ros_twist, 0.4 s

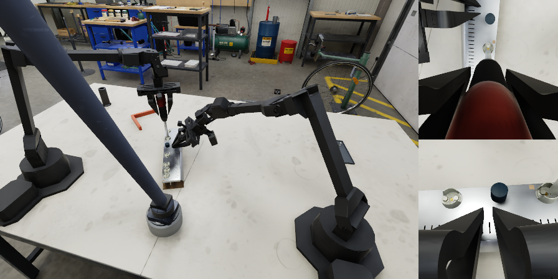R 281 79 52, -26 66 -71, 93 38 1, 9. L 333 139 165, 0 -3 -100, -39 92 -3, 35. Camera -310 -211 571, 77 20 -60, 26 -97 1

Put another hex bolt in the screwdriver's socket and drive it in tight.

right_twist: {linear: {x: 0.000, y: 0.000, z: 0.000}, angular: {x: 0.00, y: 0.00, z: 0.00}}
right_gripper: {position: 0.008}
left_twist: {linear: {x: 0.001, y: -0.001, z: -0.007}, angular: {x: 0.01, y: 0.00, z: 0.00}}
left_gripper: {position: 0.024}
